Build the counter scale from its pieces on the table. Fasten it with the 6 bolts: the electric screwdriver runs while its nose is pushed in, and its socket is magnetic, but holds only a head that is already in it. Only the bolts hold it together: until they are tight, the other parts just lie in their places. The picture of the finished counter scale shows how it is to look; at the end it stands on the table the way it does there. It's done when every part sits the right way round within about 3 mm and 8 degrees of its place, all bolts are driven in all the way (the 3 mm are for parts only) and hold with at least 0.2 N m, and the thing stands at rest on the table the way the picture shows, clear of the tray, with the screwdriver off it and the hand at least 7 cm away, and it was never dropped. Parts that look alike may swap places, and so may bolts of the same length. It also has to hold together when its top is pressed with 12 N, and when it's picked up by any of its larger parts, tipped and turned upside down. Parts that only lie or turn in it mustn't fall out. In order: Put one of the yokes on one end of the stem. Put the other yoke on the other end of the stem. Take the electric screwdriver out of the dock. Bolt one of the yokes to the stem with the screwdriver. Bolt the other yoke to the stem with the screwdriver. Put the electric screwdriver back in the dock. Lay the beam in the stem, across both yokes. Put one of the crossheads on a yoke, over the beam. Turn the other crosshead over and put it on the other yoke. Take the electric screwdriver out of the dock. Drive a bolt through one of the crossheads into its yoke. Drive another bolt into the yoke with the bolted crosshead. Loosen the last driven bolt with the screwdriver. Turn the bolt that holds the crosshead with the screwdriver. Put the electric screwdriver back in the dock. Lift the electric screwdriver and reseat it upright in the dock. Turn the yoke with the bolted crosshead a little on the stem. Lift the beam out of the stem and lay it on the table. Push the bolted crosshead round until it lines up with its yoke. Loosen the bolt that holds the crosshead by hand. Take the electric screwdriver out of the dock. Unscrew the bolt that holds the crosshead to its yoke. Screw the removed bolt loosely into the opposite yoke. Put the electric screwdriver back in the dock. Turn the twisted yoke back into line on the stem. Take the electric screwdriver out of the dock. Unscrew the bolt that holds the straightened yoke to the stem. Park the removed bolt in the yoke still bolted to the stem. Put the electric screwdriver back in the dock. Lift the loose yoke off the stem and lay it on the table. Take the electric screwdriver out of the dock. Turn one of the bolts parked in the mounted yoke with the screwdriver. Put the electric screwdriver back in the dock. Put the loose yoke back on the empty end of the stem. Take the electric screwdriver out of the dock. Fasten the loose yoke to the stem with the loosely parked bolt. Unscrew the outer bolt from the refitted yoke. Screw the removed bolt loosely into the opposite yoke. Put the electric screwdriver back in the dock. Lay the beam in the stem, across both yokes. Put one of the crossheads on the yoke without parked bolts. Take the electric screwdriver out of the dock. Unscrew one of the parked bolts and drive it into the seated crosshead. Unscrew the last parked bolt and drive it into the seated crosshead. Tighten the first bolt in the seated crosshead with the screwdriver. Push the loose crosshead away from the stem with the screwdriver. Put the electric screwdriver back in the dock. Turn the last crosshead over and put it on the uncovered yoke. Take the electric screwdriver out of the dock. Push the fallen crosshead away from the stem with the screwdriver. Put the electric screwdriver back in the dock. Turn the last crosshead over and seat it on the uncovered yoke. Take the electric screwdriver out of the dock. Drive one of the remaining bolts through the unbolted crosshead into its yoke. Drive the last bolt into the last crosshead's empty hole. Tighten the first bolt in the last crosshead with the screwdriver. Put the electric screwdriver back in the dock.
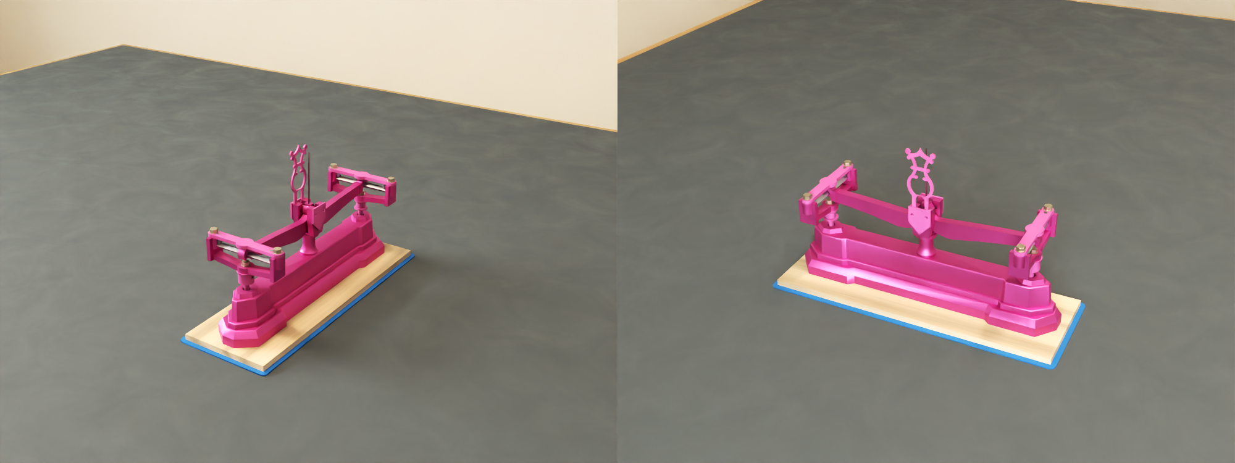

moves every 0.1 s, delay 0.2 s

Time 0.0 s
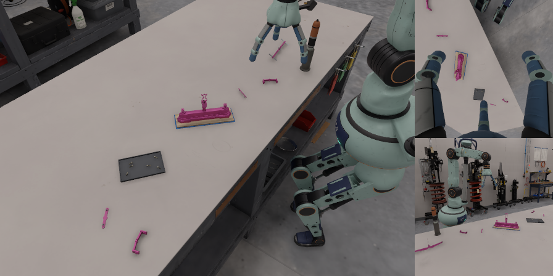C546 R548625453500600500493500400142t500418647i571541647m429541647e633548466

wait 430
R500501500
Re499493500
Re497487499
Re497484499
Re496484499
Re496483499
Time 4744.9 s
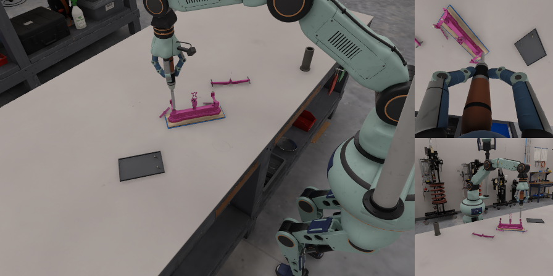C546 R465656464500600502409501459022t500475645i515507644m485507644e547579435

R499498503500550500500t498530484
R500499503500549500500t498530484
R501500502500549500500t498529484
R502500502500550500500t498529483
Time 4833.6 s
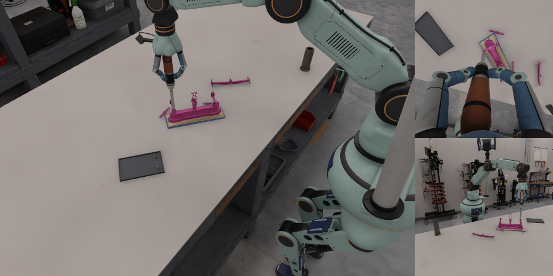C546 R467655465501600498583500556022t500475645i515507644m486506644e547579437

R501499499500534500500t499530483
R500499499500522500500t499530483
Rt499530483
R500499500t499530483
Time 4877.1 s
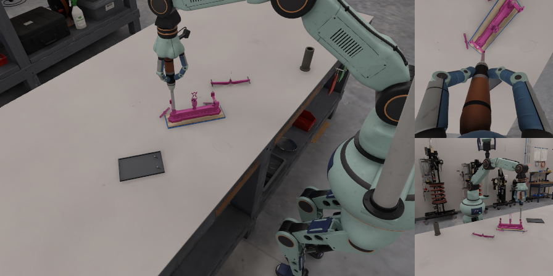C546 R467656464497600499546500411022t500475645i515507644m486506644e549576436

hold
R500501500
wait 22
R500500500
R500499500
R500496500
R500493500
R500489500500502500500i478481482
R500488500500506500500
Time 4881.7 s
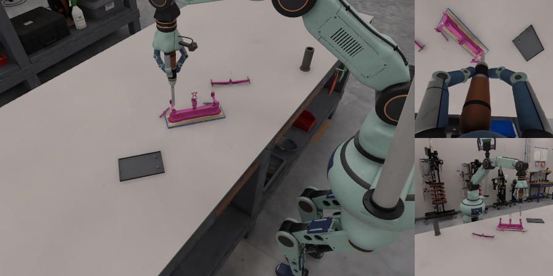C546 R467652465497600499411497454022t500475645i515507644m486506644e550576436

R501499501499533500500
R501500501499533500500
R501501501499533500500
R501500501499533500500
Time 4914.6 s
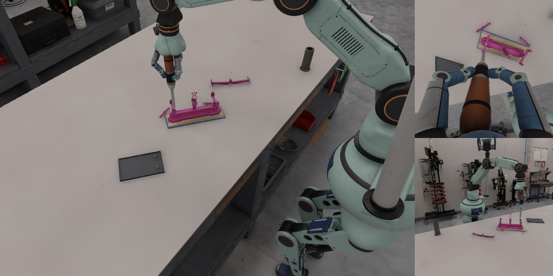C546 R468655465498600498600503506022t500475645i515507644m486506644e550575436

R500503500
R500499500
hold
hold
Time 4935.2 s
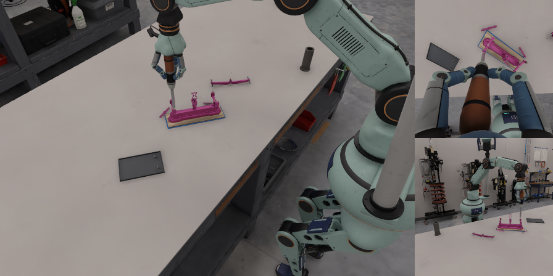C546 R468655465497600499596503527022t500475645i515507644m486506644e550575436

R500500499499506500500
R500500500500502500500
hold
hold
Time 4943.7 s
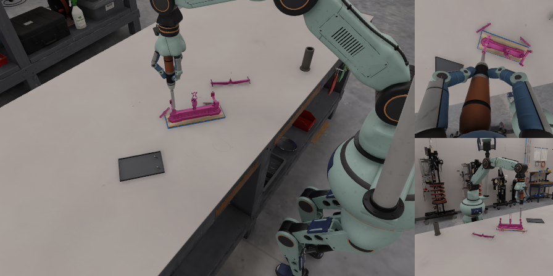C546 R468655465497600499600503507022t500475645i515507644m486506644e550575436

R500502500
R500499500
hold
hold
hold
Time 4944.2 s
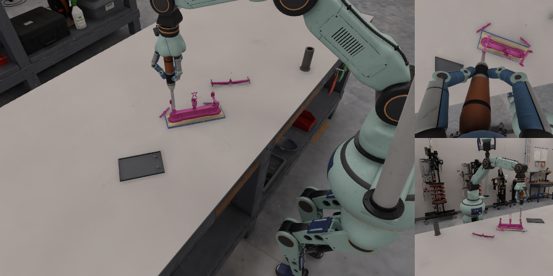C546 R468656465497600499600503507022t500475645i515507644m486506644e550575436

hold
hold
hold
hold
hold
hold
hold
hold
hold
hold
hold
hold
Ri476481481
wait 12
R500498500
R500497501
hold
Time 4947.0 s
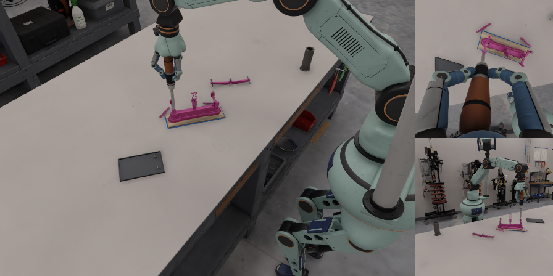C546 R468656465497600499600503507022t500475645i515507644m486506644e550575436

hold
R500501500
R500502500
R501502500
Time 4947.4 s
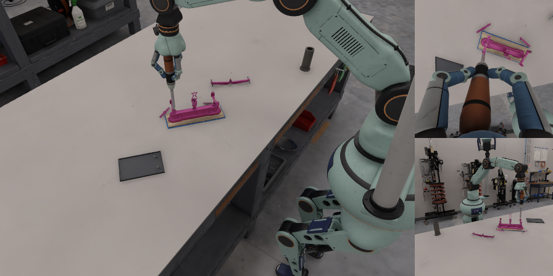C546 R468655465497600499600503507022t500475645i515507644m486506644e550575436

R501502500
R500499500
hold
hold
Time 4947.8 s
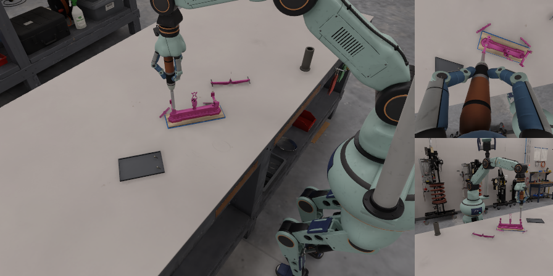C546 R468656465497600499600503507022t500475645i514507644m486506644e550575436

hold
hold
hold
hold
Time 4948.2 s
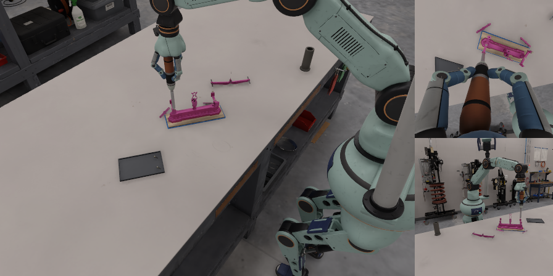C546 R468656465497600499600503507022t500475645i514507644m486506644e550575436

hold
hold
hold
hold
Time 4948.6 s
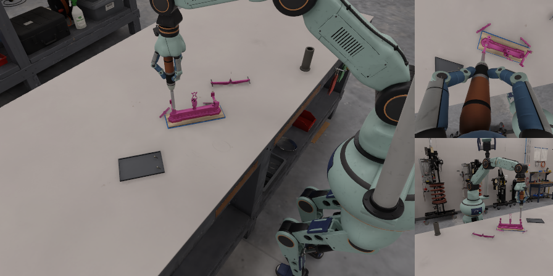C546 R468656465497600499600503507022t500475645i514507644m486506644e550575436

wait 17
R501500501500494500500
R501500501500485500500
R500500502500472500500m521480482
R499499502500462500500i476480480
R499499502500457500500
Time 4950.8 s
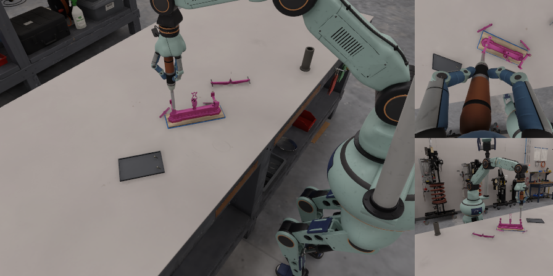C546 R468656465497600498597503523022t500475645i514507644m486506644e550576436

R498499502500456500500
R498499502500456500500
R498499502500456500500
R498499501500456500500
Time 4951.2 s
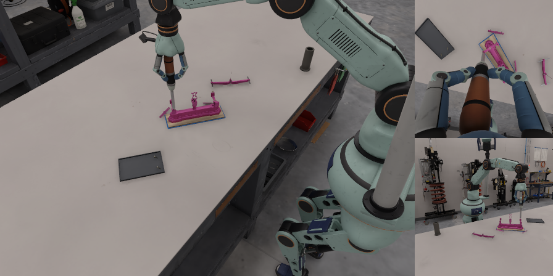C546 R468656466499600497569503572022t500475645i514507644m486506644e549578437

R498499501500456500500
R498499500500456500500
R497499499500456500500
R497499499500456500500
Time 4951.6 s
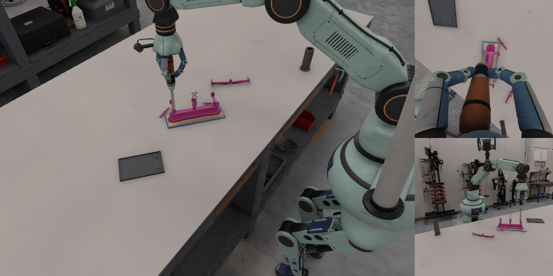C546 R467656467501600497501503600022t500475645i514507644m486506644e546582438

R498499499500456500500
R498499499500456500500
R498499498500456500500m522481482
R499499497500456500500
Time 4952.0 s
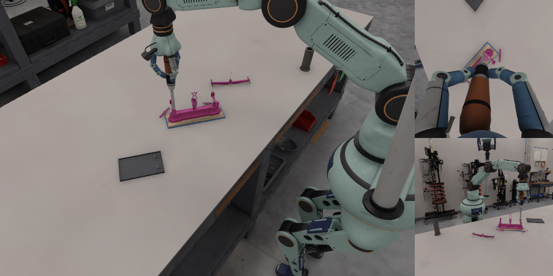C546 R466656466503600498445503583022t500475645i514507644m486506644e545583437

R499499497500455500500
R499499498500455500500
R500499498500456500500
R501499497500456500500
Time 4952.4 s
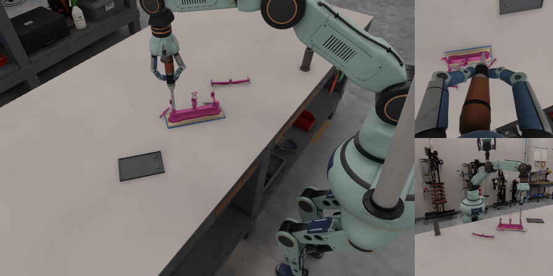C546 R465656465503600500405503530022t500475645i514507644m486506644e545583436

R501499497500456500500i477480480
R501499497500456499500
R502499498500455499500
R502499498500456500500
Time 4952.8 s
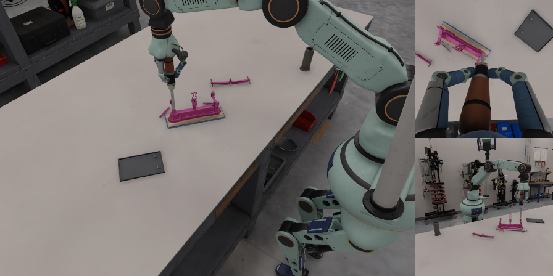C546 R465656464502600502411503455022t500475645i514507644m486506644e545581435

R502499498500456500500
R503499498501456500500
R503499499501456500500
R503499499500456500500
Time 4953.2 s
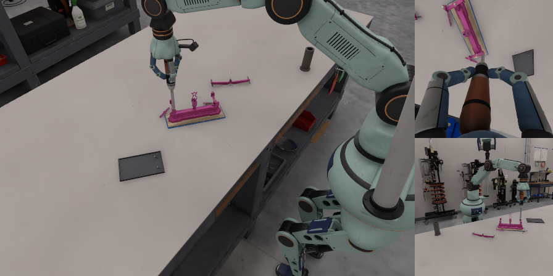C546 R466656463501600503459503409022t500475645i514507644m486506644e547578434

R503499500500457500500
R502499500500464500500
R502499500500473500500
R501499500500485500500
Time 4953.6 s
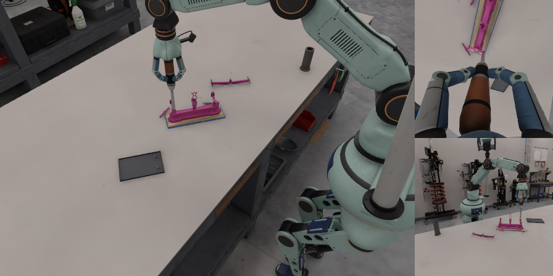C546 R467656463498600503522503403022t500475645i514507644m486506644e549576434

hold
hold
hold
hold
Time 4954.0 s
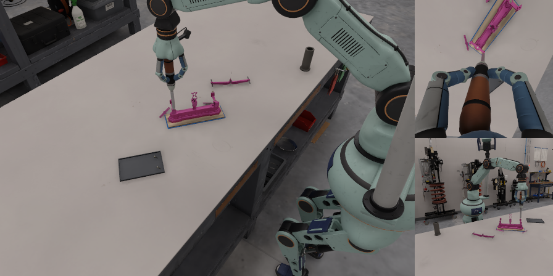C546 R467656463498600502540503409022t500475645i514507644m486506644e549575434

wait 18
R500498500
R500497500
R500495500
R500492500
R500489500
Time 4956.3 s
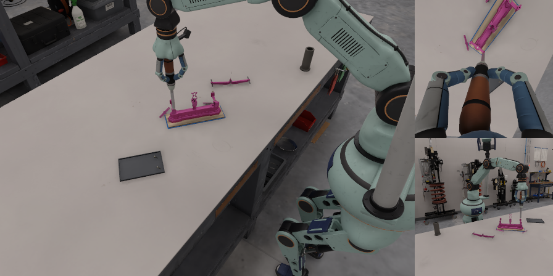C546 R467656463498600502540503408022t500475645i514507644m486506644e549575434

R500487500
R500488499
R500490499
R500492499
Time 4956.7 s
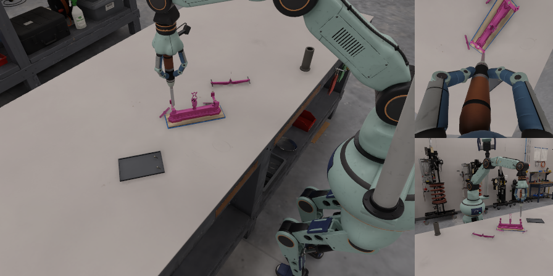C546 R467651463498600502540503408022t500475645i514507644m486506644e550574434

R500495499
hold
R500499500
hold
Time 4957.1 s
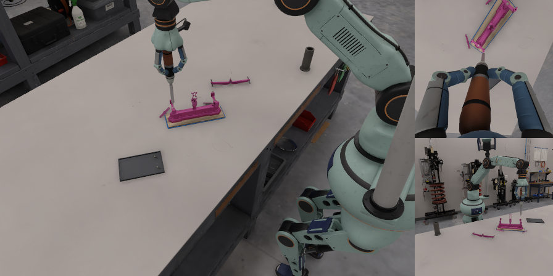C546 R467649463498600502540503408022t500475645i514507644m486506644e550574434

hold
hold
hold
hold
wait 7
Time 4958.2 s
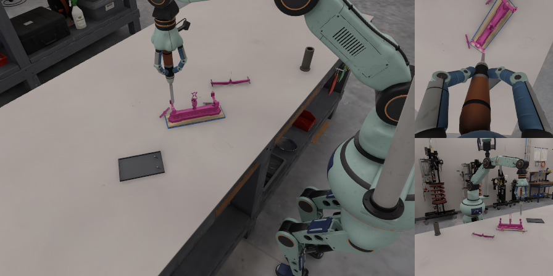C546 R467649463498600502540503408022t500475645i514507644m486506644e550574434

hold
hold
hold
hold
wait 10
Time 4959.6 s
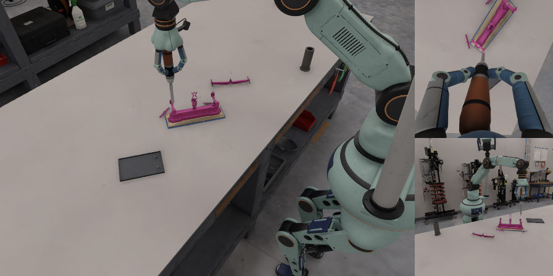C546 R467649463498600502540503408022t500475645i514507644m486506644e550574434

hold
hold
hold
hold
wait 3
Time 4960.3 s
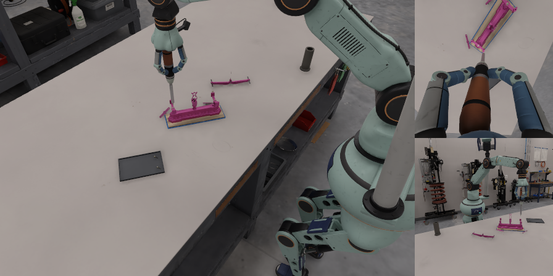C546 R467649463498600502540503408022t500475645i514507644m486506644e550574434

hold
hold
hold
hold
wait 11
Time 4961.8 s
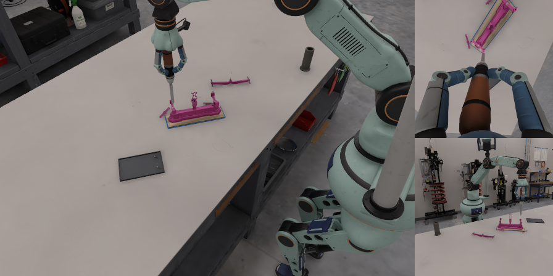C546 R467649463498600502540503408022t500475645i514507644m486506644e550574434

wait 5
R500499501500503500500
R499500503500507500500
R498500506500513500500
R497501508500519500500
R496502509500524499500
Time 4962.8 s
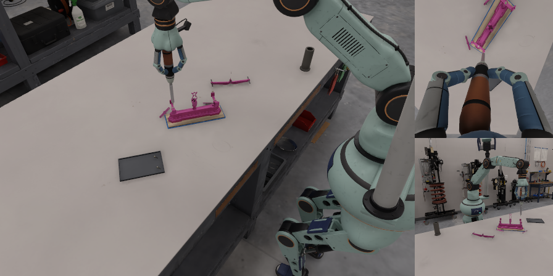C546 R466649464498600502529503404022t500475645i514507644m486506644e549575435

R496504510500527499500
R496504509501524500500
R496504507501521501500
R497503505500515500500
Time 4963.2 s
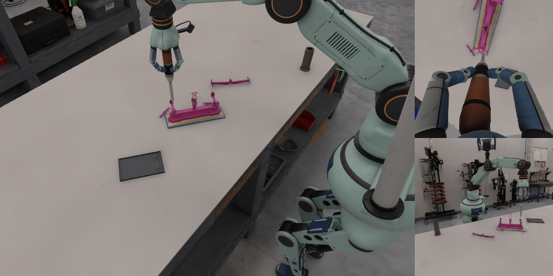C546 R465651468500600503492503400022t500475645i514507644m486506644e546581437

R499502504500509500500
R500501502500505500500
hold
R500499500
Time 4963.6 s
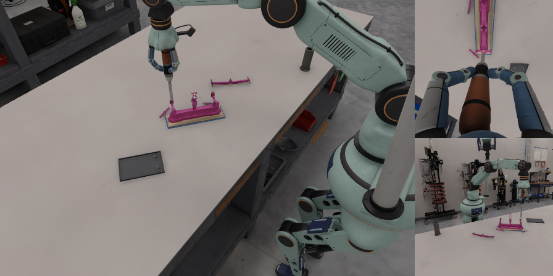C546 R464652470500600503476503403022t500475645i514507644m486506644e545583438

hold
hold
hold
hold
hold
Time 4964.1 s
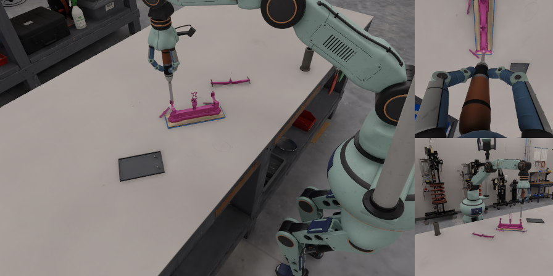C546 R464652470500600503475503403022t500475645i514507644m486506644e545584438

hold
hold
hold
hold
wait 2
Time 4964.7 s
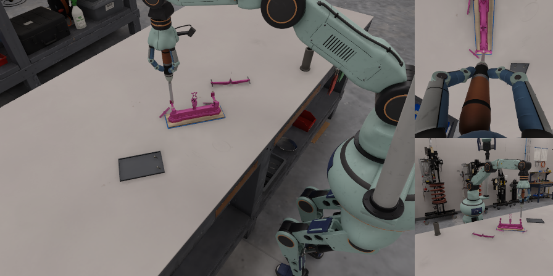C546 R464652470500600503476503403022t500475645i514507644m486506644e545584438

hold
hold
hold
hold
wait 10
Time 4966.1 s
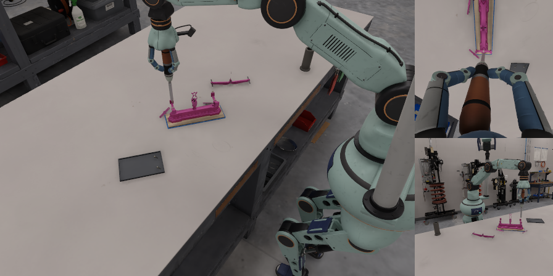C546 R464652470500600503476503403022t500475645i514507644m486506644e545584438

hold
hold
hold
hold
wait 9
